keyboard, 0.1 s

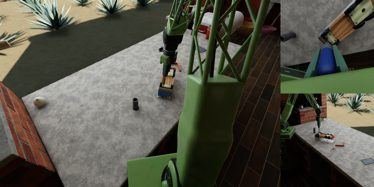R 172 523 658, 1 100 -2, 70 1 71, 33. Base. Head -8 48. Camera 739, 0 74 67, 100 0 0

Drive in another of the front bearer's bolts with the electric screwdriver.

> f1 x33
